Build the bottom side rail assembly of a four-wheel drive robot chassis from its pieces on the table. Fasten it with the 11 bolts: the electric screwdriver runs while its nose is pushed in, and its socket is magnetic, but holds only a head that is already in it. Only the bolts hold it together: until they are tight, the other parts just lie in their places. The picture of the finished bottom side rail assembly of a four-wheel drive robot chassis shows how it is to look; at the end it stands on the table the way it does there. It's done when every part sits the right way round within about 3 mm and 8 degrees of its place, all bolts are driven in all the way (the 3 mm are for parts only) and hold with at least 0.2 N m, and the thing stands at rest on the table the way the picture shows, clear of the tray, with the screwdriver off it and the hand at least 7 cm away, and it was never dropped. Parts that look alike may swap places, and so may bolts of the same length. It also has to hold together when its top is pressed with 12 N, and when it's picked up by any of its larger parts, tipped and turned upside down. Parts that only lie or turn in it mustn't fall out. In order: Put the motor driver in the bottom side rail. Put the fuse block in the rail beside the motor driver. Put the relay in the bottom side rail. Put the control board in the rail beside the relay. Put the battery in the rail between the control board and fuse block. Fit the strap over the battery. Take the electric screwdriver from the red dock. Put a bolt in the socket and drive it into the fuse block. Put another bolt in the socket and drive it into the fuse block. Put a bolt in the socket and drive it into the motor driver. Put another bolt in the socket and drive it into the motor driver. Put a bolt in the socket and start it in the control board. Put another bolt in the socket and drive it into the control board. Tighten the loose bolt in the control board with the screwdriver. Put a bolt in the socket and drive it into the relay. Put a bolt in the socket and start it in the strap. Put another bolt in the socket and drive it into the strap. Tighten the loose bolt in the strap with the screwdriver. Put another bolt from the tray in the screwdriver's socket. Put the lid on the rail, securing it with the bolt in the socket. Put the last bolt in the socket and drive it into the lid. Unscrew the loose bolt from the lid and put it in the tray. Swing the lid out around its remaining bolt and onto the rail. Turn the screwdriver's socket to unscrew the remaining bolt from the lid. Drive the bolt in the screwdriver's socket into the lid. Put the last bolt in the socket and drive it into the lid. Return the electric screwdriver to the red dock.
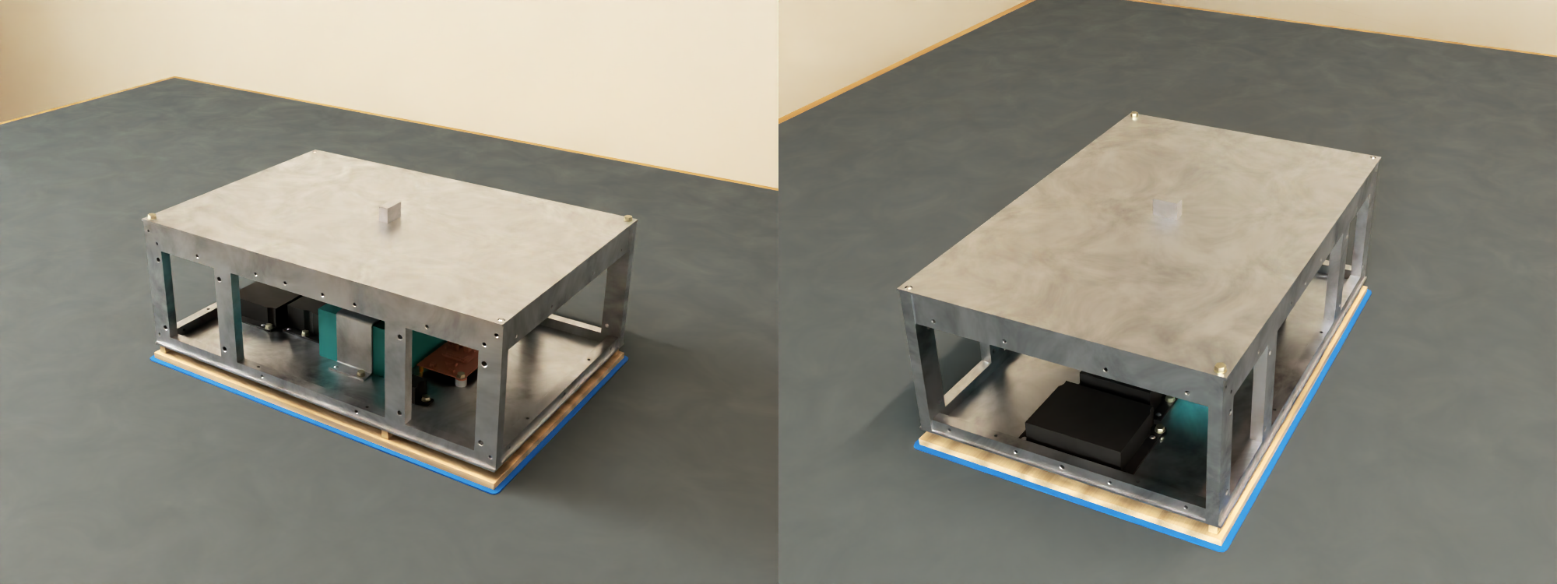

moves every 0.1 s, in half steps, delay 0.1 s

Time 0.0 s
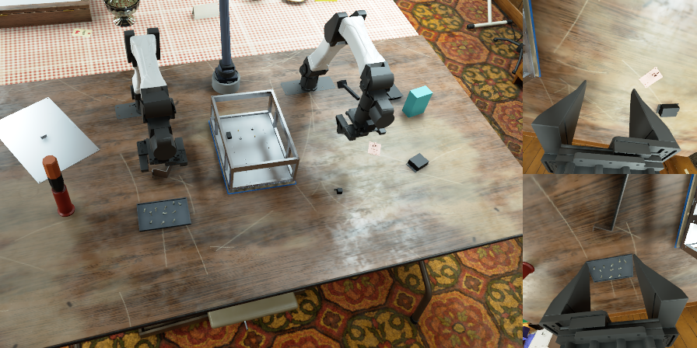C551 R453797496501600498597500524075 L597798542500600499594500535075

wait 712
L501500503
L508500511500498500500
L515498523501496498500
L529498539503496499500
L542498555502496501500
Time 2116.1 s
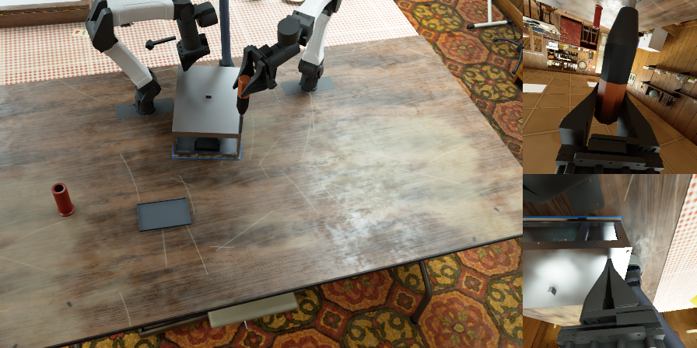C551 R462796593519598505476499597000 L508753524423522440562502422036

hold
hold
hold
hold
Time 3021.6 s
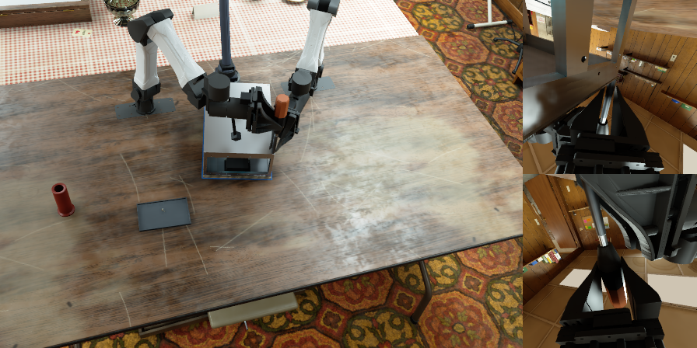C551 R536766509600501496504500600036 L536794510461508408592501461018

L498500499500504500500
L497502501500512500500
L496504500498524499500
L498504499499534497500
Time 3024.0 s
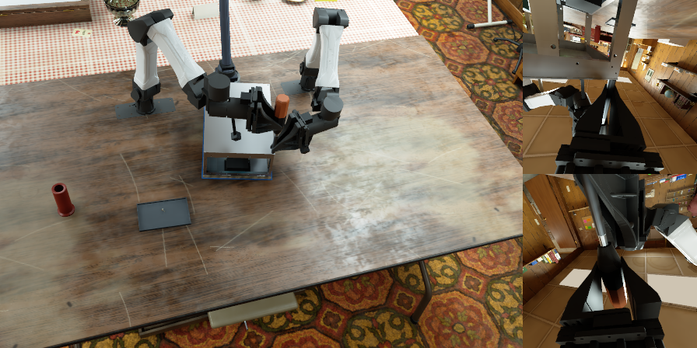C551 R536766509600501496504500600036 L536794509410508456544500410010

L503502499500494500500
L503502499500488500500
L504500497502476501500
L504500497502466501500
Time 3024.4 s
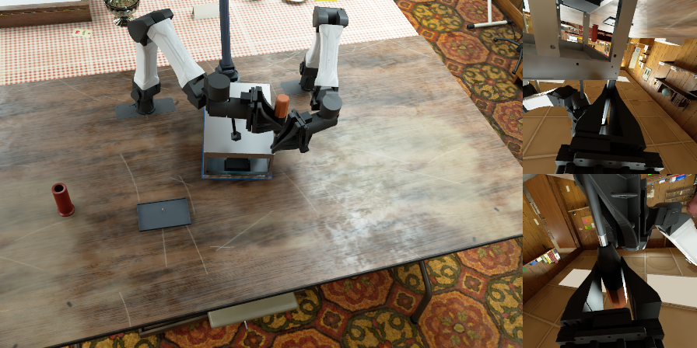C551 R536766509600501496504501600036 L536794509413507452548500412010

L506500496501460503500
L506500496501456503500
L507500499501456503500
L507500499501454503500
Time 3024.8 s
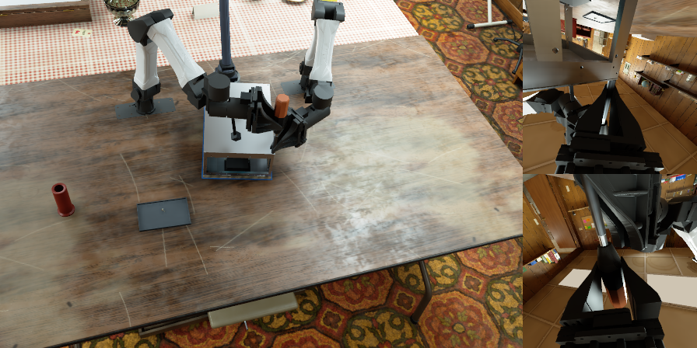C551 R536766509600501496504501600036 L536794509427507432568500427010

L507498499501456503500
L505498498503456504500
L503498499503460504500
L504498500501466503500
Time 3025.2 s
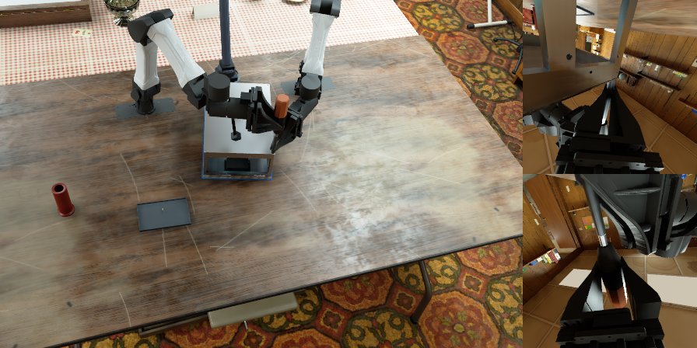C551 R536766509600501496504500600036 L536794510449508415586501449010

L504498502502476501500
L502498501500488500500
hold
hold
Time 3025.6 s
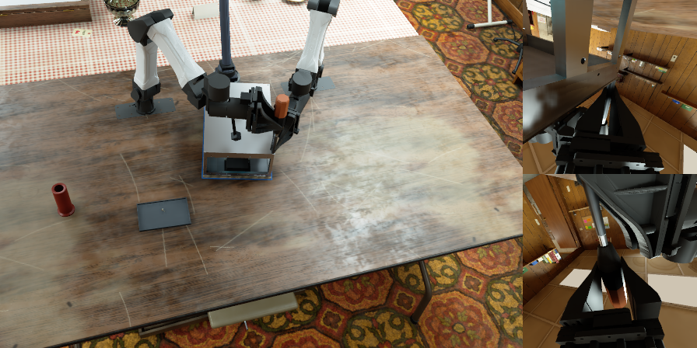C551 R536766509600501496504500600036 L536794510460508409592501460010

hold
hold
hold
hold
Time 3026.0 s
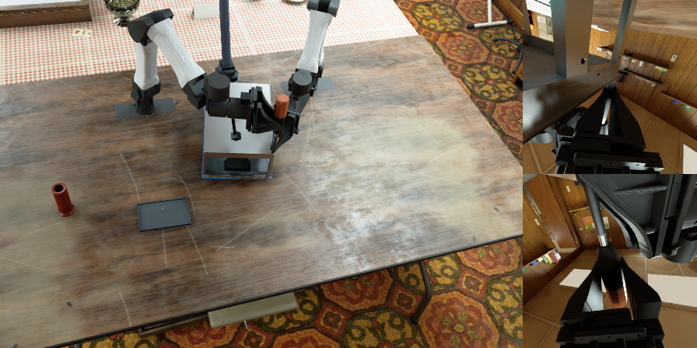C551 R536766509600501496504500600036 L536794510460508408592501460010

hold
hold
hold
hold
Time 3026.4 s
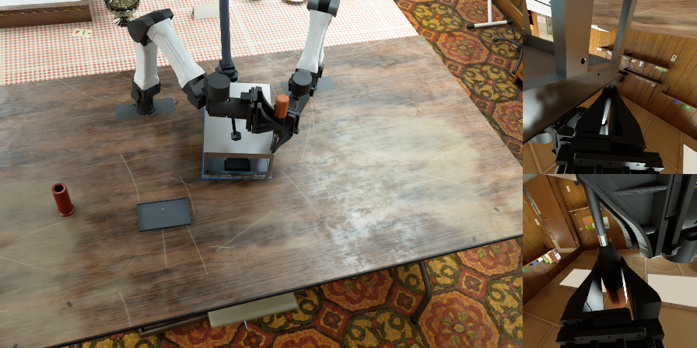C551 R536766509600501496504500600036 L536794510460508408592501460010

hold
hold
hold
hold
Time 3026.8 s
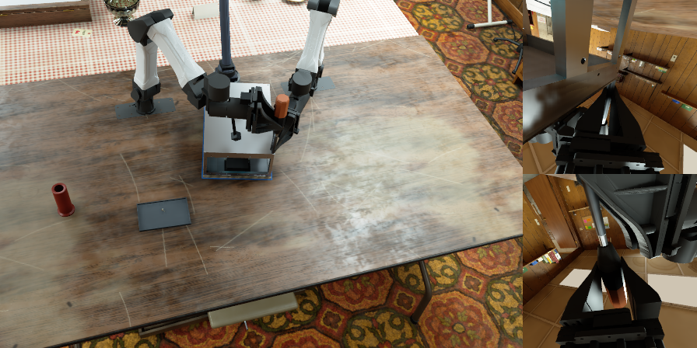C551 R536766509600501496504500600036 L536794510460508408592501460010

hold
hold
hold
hold
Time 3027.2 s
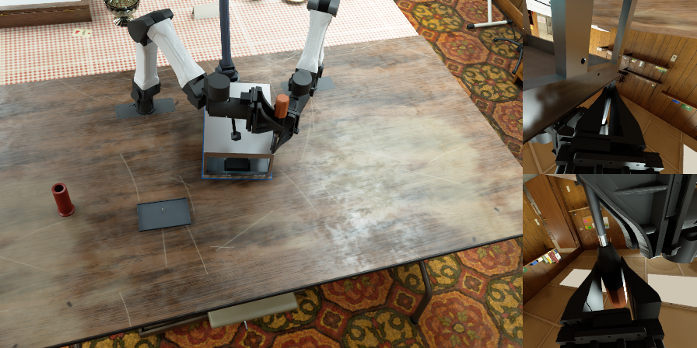C551 R536766509600501496504500600036 L536794510460508408592501460010

hold
hold
hold
hold
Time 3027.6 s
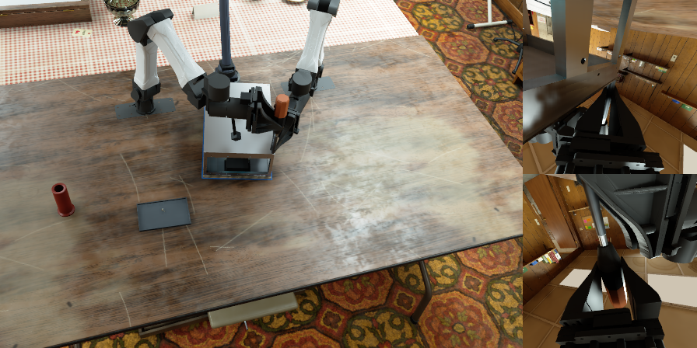C551 R536766509600501496504500600036 L536794510460508408592501460010

hold
hold
hold
hold
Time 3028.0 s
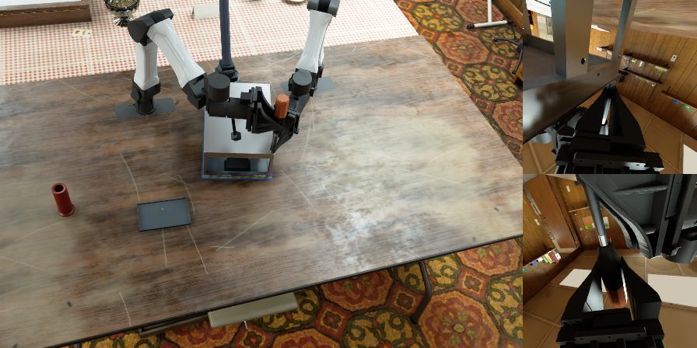C551 R536766509600501496504500600036 L536794510460508408592501460010

hold
hold
hold
hold
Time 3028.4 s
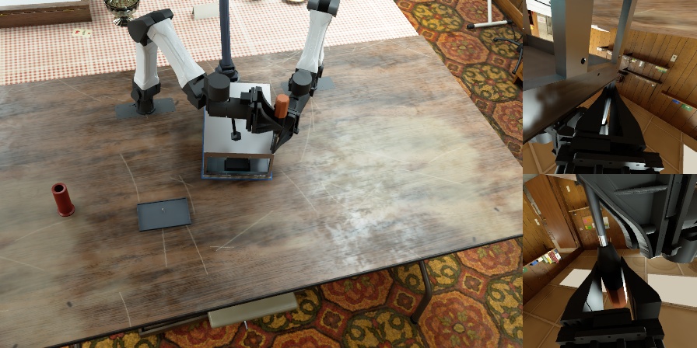C551 R536766509600501496504500600036 L536794510460508408592501460010

hold
hold
hold
hold
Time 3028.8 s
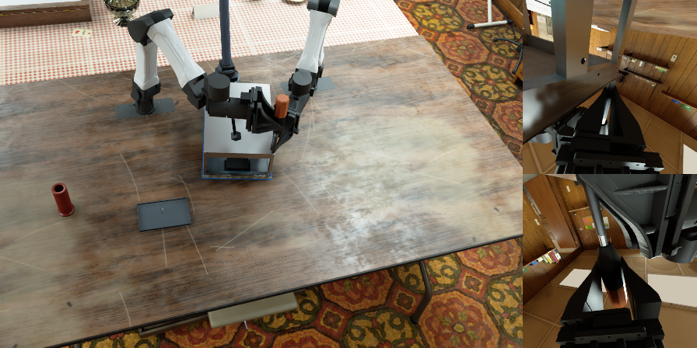C551 R536766509600501496504500600036 L536794510460508408592501460010

hold
hold
hold
hold
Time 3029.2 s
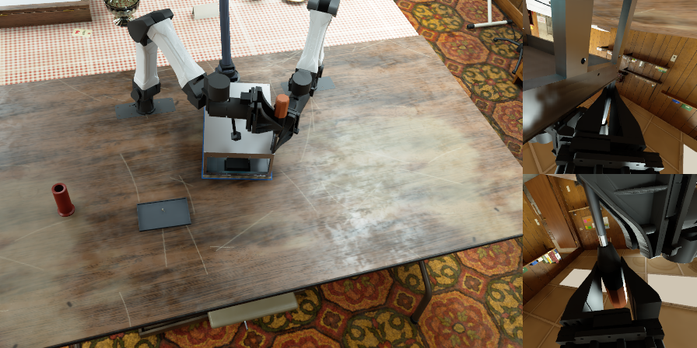C551 R536766509600501496504500600036 L536794510461508408592501460010

hold
hold
hold
hold
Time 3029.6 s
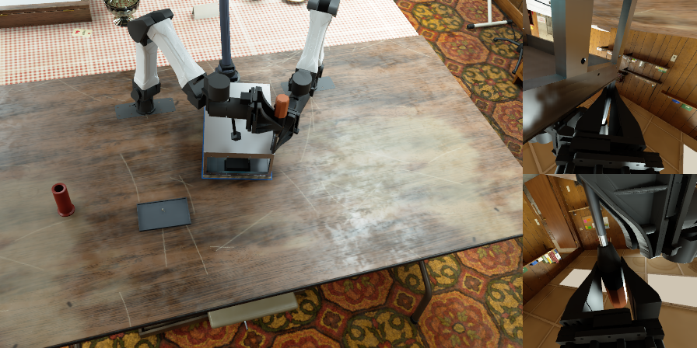C551 R536766509600501496504500600036 L536794510461508408592501460010

hold
hold
hold
hold
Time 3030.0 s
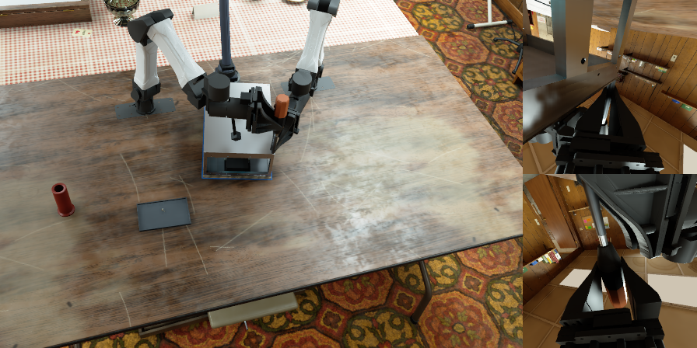C551 R536766509600501496504500600036 L536794510461508408592501460010

hold
hold
hold
hold
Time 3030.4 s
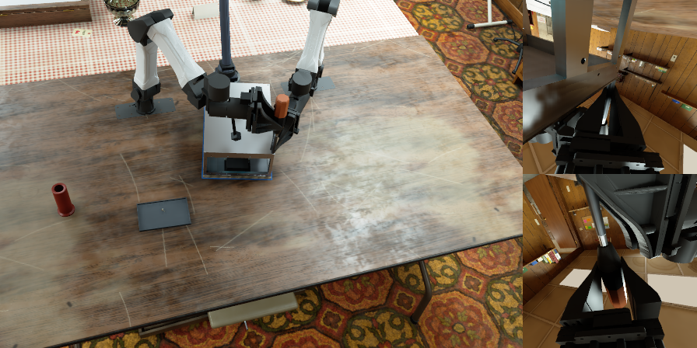C551 R536766509600501496504500600036 L536794510461508408592501460010

hold
hold
hold
hold
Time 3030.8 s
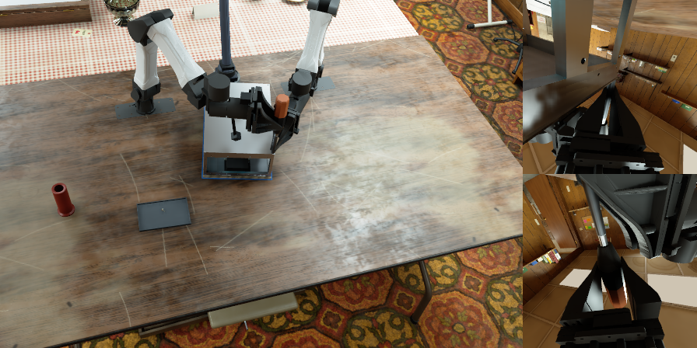C551 R536766509600501496504500600036 L536794510461508408592501461010

hold
hold
hold
hold
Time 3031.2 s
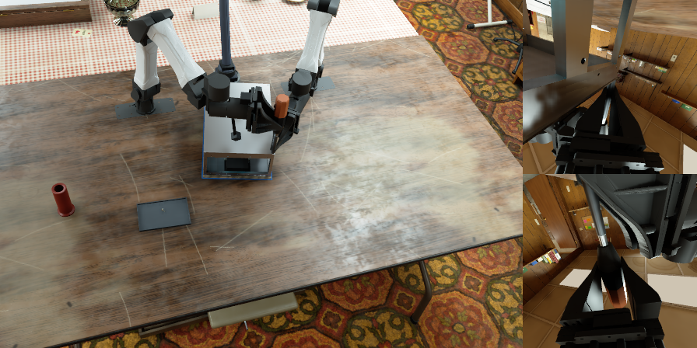C551 R536766509600501496504500600036 L536794510461508408592501461010

hold
hold
hold
hold
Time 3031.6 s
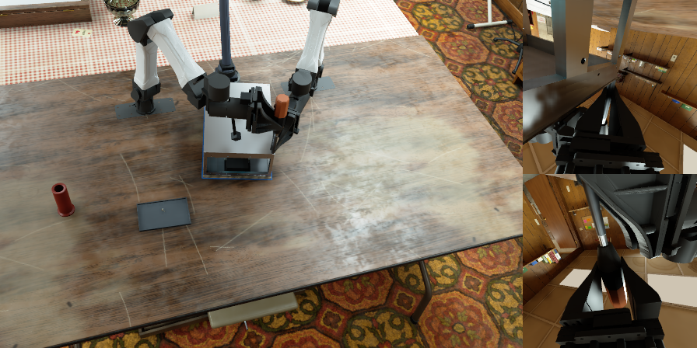C551 R536766509600501496504500600036 L536794510461508408592501461010

hold
hold
hold
hold
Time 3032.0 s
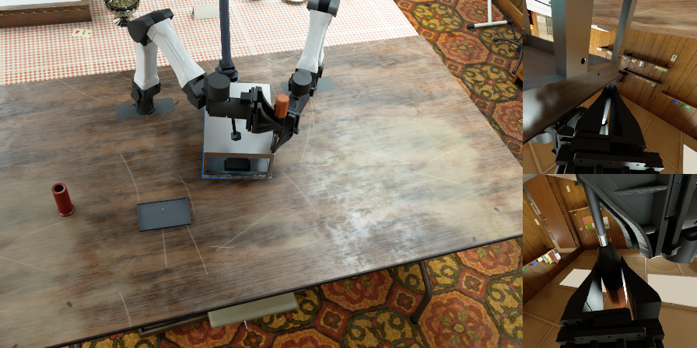C551 R536766509600501496504500600036 L536794510461508408592501461010

hold
hold
hold
hold
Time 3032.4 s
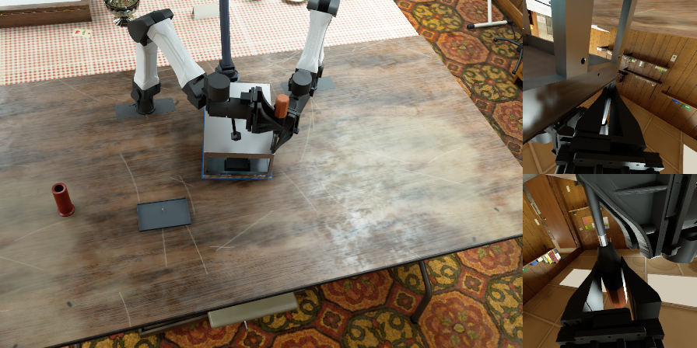C551 R536766509600501496504500600036 L536794510461508408592501461010

hold
hold
hold
hold
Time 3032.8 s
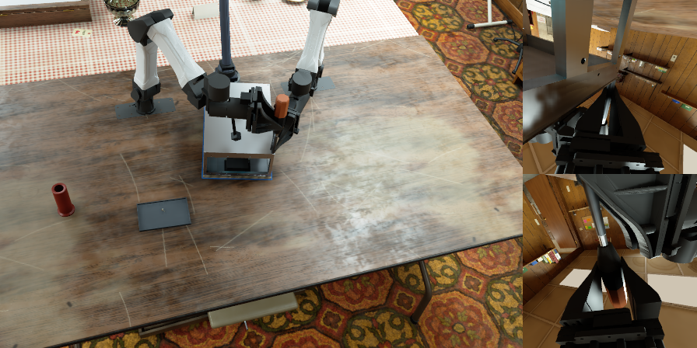C551 R536766509600501496504500600036 L536794510461508408592501461010

hold
hold
hold
hold
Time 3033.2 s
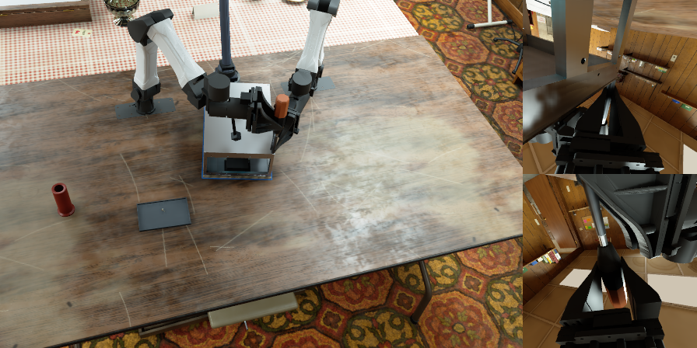C551 R536766509600501496504500600036 L536794510461508408592501461010

hold
hold
hold
hold
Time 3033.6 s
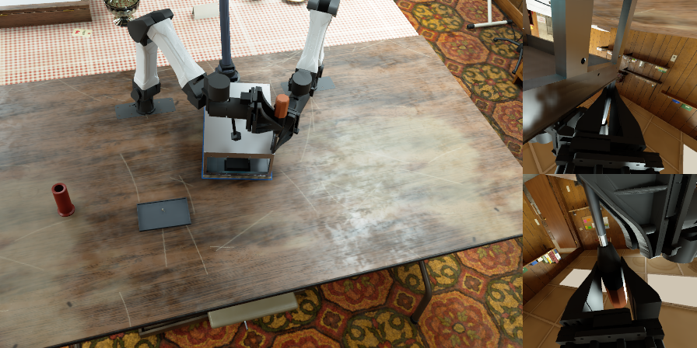C551 R536766509600501496504500600036 L536794510461508408592501461010

hold
hold
hold
hold
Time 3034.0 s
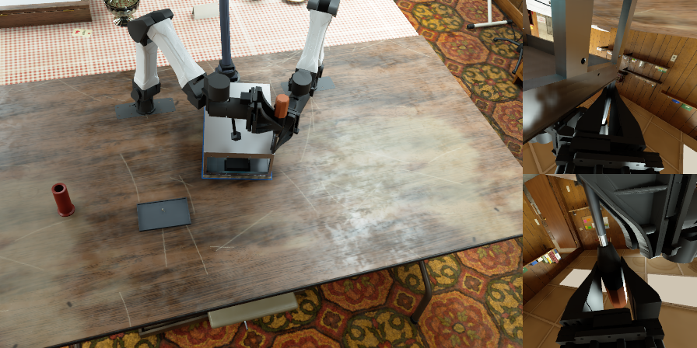C551 R536766509600501496504500600036 L536794510461508408592501461010

hold
hold
hold
hold
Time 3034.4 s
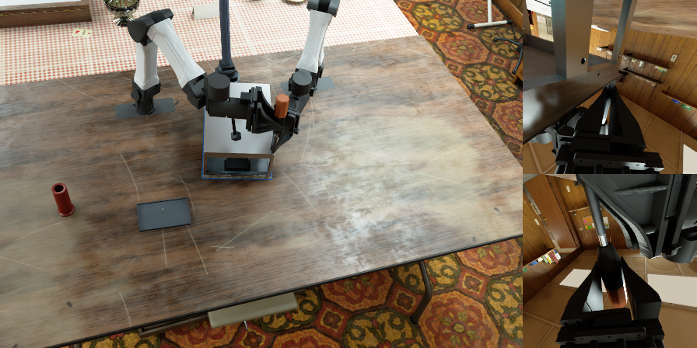C551 R536766509600501496504500600036 L536794510461508408592501461010

L500498500500500500515
L500498500500500500507
L500500500
hold
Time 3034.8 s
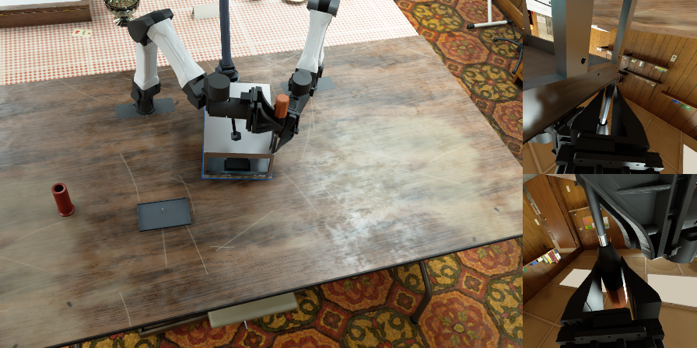C551 R536766509600501496504500600036 L536794510461508408592501461017

hold
hold
L500500500500504500500
L500500500500510500500
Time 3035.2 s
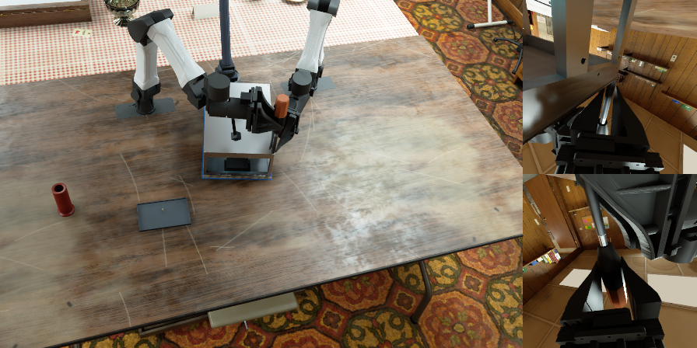C551 R536766509600501496504500600036 L536794510460508409592501460017

L498500499498520499500
L498502499499532497500
L497504501499540497500
L497504501499542497500
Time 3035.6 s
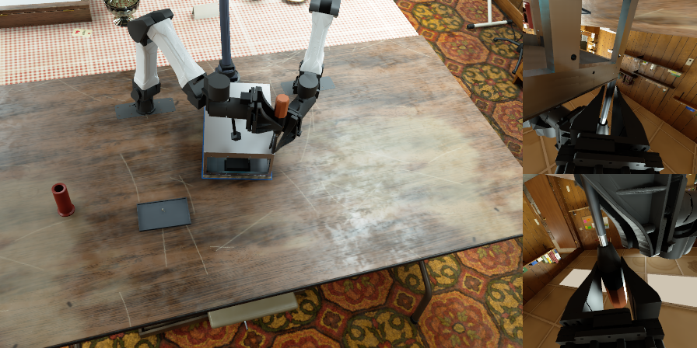C551 R536766509600501496504500600036 L536794510447508416585501447017

L498506499499542497500
L498506499500542496500
L498506499500542496500
L497506501499542497500
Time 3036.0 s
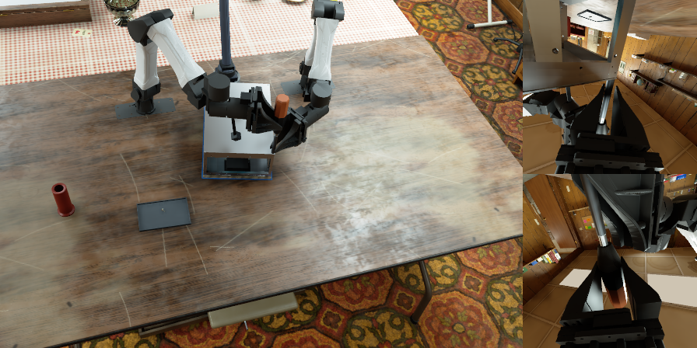C551 R536766509600501496504500600036 L537794509426508433567500426017

L497506501501540498500
L499504502501532498500
L499504502501522498500
hold
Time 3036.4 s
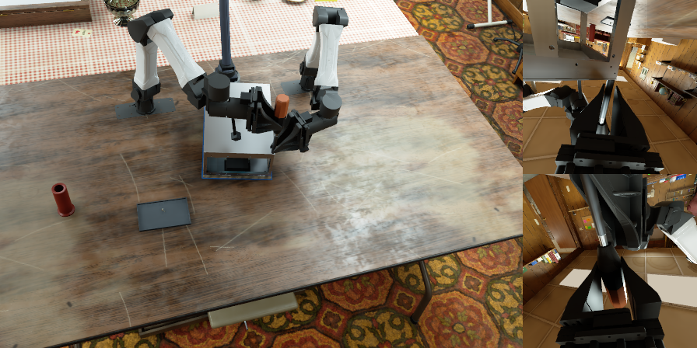C551 R536766509600501496504500600036 L537795509412507453548500412017

L500502500
hold
L500502500500500500483
hold
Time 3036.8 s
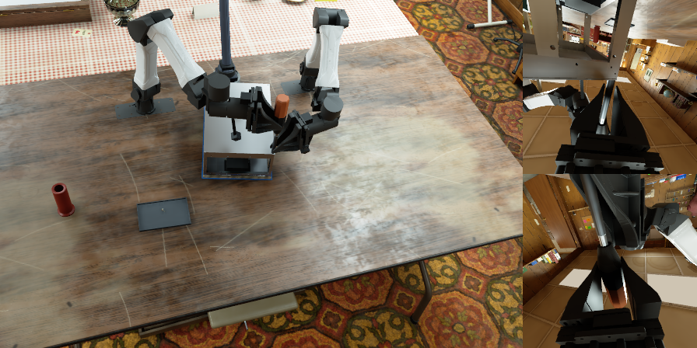C551 R536766509600501496504500600036 L537795509411508455545500411017

hold
hold
hold
hold
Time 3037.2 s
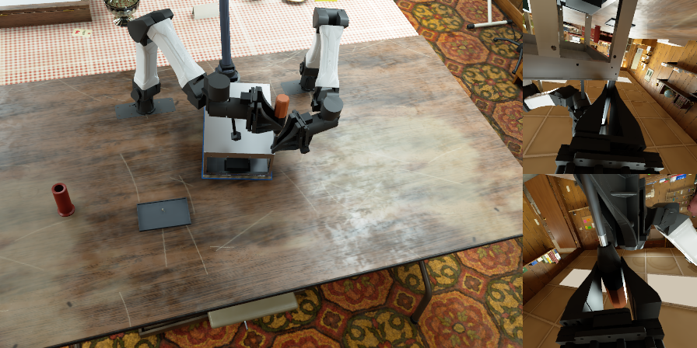C551 R536766509600501496504500600036 L536795509411508456544500410010

hold
hold
L501502498500496500500
L501500498500488500500
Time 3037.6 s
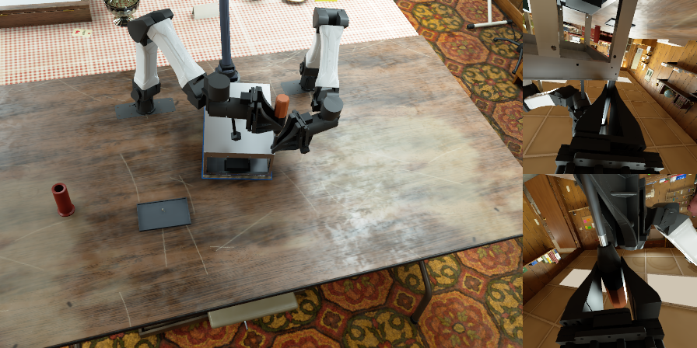C551 R536766509600501496504500600036 L536795509411508456544500410011

L504500497502478501500
L504500497502468501500
L504500497501460503500
L506500496501456503500
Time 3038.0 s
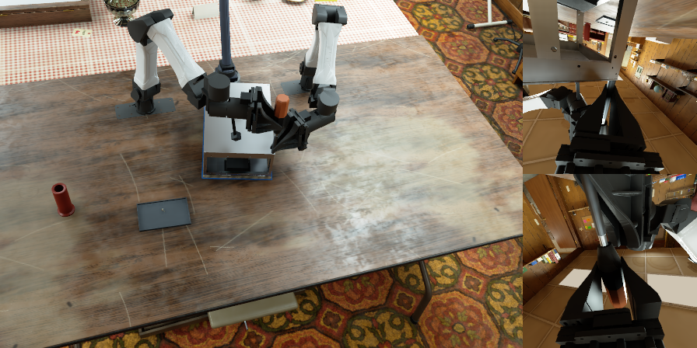C551 R536766509600501496504500600036 L537795509418508443557500418011

L506498496501454503500
L505498498501454503500
L505498498501454503500
L507496499501456503500
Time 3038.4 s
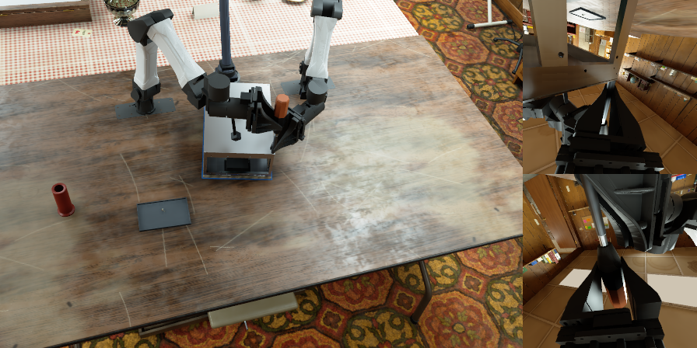C551 R536766509600501496504500600036 L537795510437507423578501437011

L504496500501458503500
L504498500501466503500
L503498499502476501500
L500498500500488500500
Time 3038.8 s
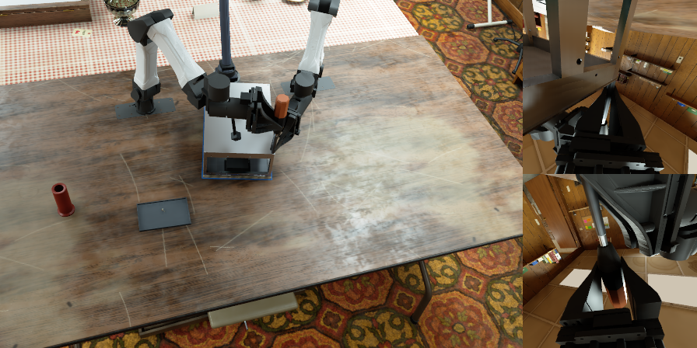C551 R536766509600501496504500600036 L536795510456508411590501456011

hold
hold
hold
hold
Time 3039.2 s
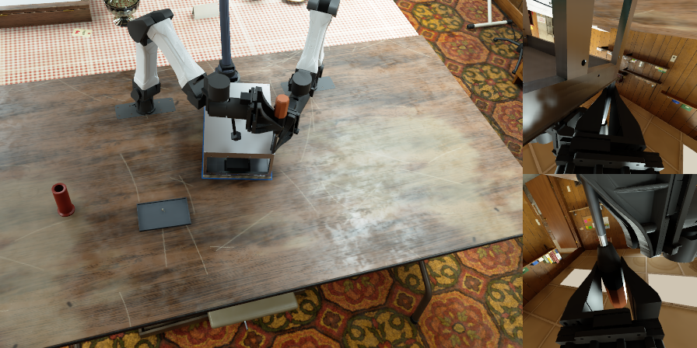C551 R536766509600501495505500600036 L536795510461508408592501461011

hold
hold
hold
L501498498500500500514
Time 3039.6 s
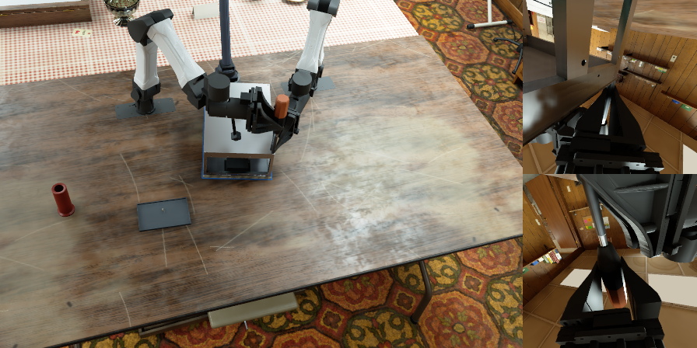C551 R536766509600501495505500600036 L536795510461508408592501461011

L501498498500500500507
hold
hold
hold
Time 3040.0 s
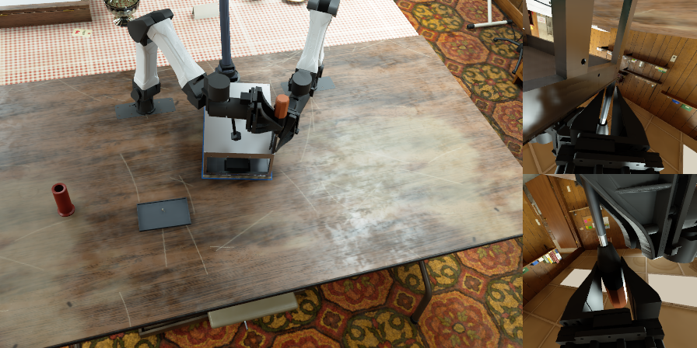C551 R536766509600501495505500600036 L536794510461508408592501460018

hold
L500500500500502500500
L500500500498510499500
L498500499498520499500
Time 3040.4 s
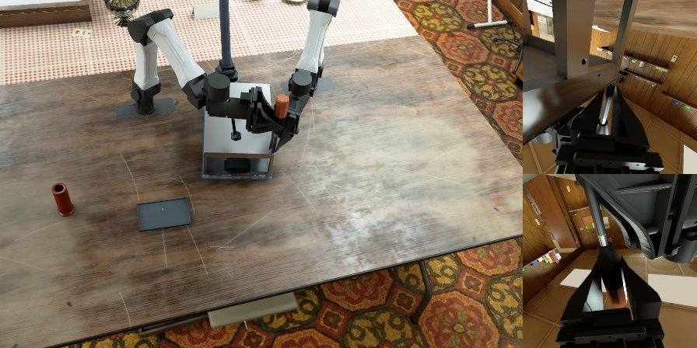C551 R536766509600501495505500600036 L536794510459508409591502459018

L498500499499530497500
L498502499499538497500
L498504499499544497500
L496504498499544497500
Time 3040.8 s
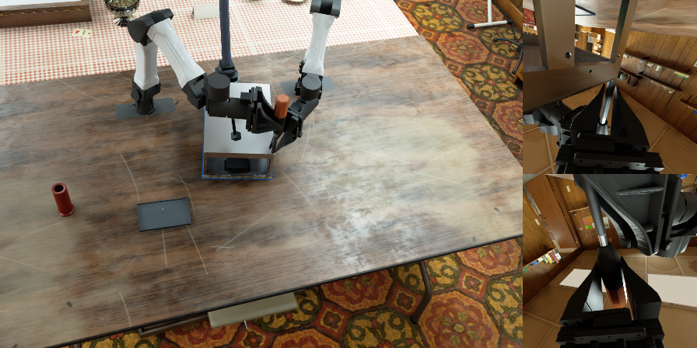C551 R536766509600501495505500600036 L536794510445507417583501445018

L497504501499542497500
L497506501500542496500
L497506501500542496500
L497504501501538498500
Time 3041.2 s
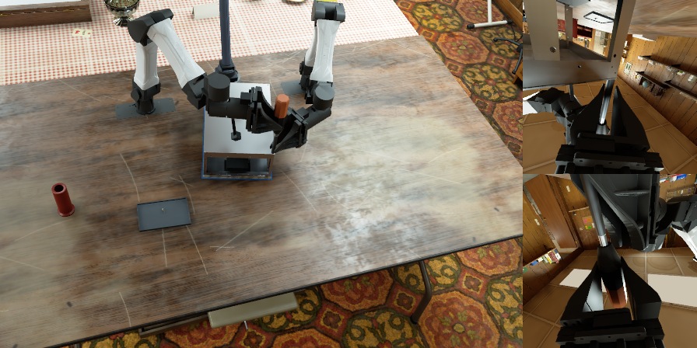C551 R536766509600501496504500600036 L537794509424507436565500424018

L497504501501532498500
L499504502501524498500
L500502500
L500502500
